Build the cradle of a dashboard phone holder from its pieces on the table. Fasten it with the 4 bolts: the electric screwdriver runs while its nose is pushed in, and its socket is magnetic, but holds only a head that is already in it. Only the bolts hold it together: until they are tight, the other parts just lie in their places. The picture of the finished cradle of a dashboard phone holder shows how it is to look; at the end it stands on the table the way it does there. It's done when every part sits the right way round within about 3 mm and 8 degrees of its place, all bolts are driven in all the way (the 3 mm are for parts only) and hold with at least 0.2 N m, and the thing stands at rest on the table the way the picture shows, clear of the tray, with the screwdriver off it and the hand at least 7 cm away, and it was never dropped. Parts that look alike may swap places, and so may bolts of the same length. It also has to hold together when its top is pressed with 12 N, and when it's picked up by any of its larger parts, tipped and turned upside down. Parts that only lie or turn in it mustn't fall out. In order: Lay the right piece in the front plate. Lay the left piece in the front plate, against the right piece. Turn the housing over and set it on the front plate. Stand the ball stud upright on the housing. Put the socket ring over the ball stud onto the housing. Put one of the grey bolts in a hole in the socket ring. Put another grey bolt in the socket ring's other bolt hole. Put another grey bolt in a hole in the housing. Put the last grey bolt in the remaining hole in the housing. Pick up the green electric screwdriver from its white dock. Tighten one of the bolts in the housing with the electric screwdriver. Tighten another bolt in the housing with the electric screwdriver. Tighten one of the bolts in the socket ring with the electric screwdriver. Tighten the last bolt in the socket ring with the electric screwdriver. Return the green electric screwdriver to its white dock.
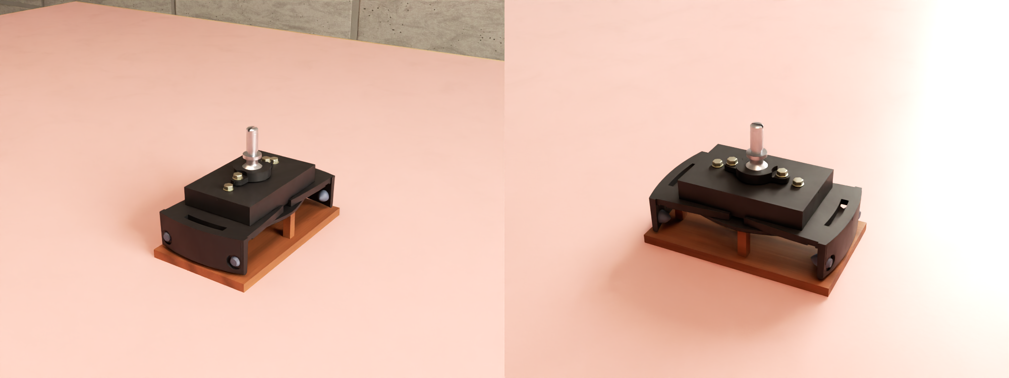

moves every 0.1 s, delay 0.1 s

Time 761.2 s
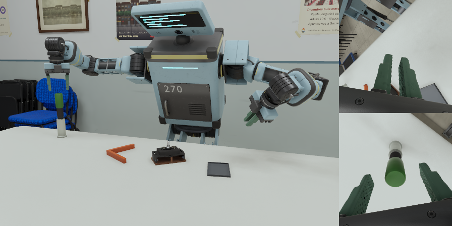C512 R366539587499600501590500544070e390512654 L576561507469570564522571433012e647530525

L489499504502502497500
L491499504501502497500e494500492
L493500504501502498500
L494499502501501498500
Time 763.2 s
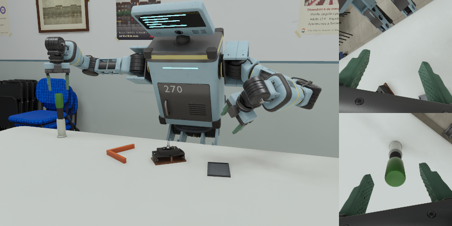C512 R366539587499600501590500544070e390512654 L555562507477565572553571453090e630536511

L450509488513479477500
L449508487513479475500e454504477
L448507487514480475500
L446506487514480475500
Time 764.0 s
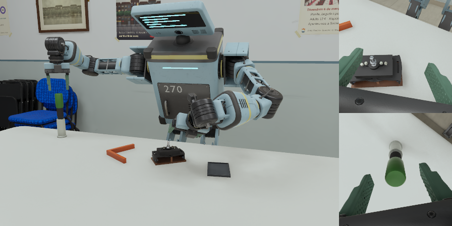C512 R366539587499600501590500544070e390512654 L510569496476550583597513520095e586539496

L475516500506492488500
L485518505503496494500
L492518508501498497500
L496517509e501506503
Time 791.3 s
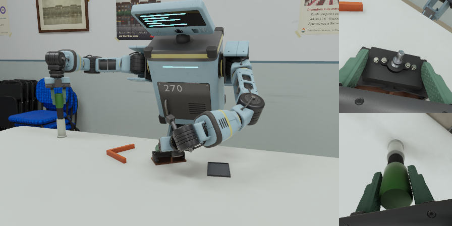C512 R367555583500600501590500544037e391511656 L501585503474546585596500529080e577546500

hold
hold
hold
hold
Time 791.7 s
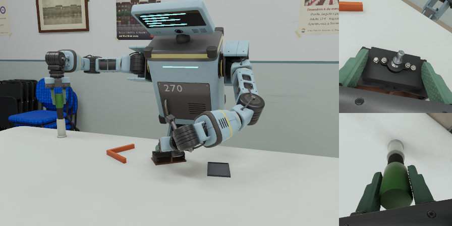C512 R367555583500600501590500544037e391511656 L501585503474546585596500529080e577546500

hold
hold
hold
hold
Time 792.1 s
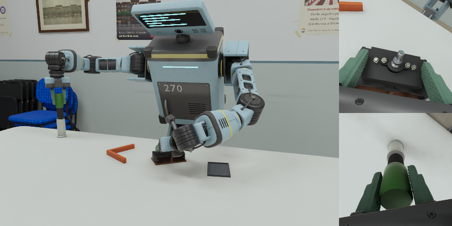C512 R367555583500600501590500544037e391511656 L501585503474546585596500529080e577546500

hold
hold
hold
hold
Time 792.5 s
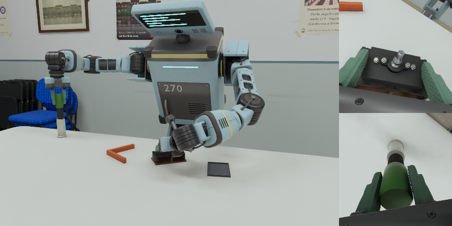C512 R367555583500600501590500544037e391511656 L501585503474546585596500529080e577546500

hold
hold
hold
hold
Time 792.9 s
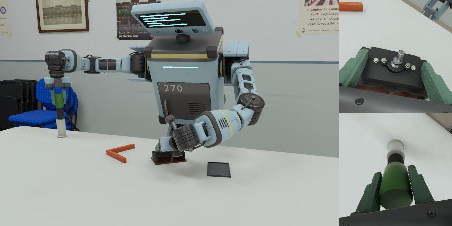C512 R367555583500600501590500544037e391511656 L501585503474546585596500529080e577546500

hold
hold
hold
hold
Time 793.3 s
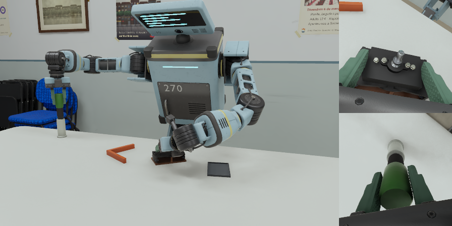C512 R367555583500600501590500544037e391511656 L501585503474546585596500529080e577546500

hold
hold
hold
hold
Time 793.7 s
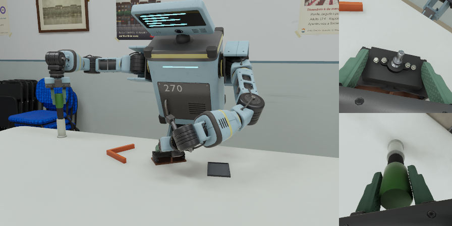C512 R367555583500600501590500544037e391511656 L501585503474546585596500529080e577546500

hold
hold
hold
hold
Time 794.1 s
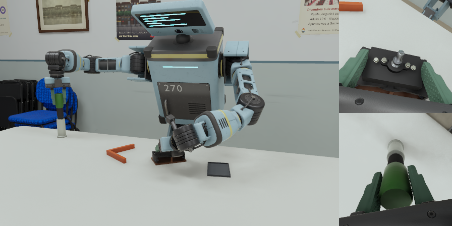C512 R367555583500600501590500544037e391511656 L501585503474546585596500529080e577546500

hold
hold
hold
hold
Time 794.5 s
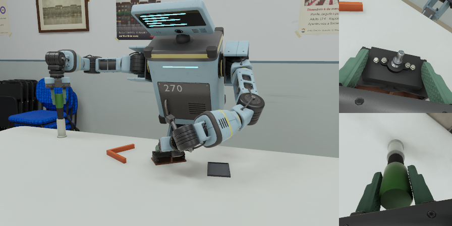C512 R367555583500600501590500544037e391511656 L501585503474546585596500529080e577546500

hold
hold
hold
hold
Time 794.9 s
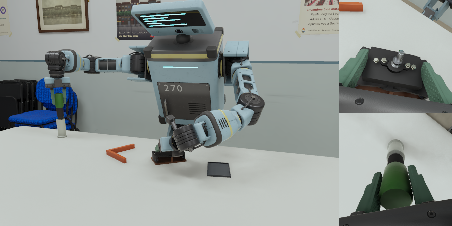C512 R367555583500600501590500544037e391511656 L501585503474546585596500529080e577546500

hold
hold
hold
hold
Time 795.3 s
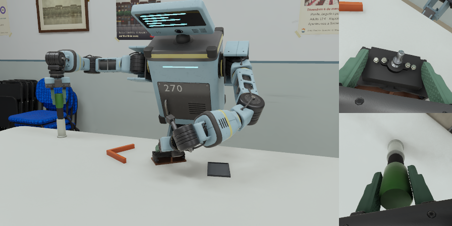C512 R367555583500600501590500544037e391511656 L501585503474546585596500529080e577546500

hold
hold
hold
hold
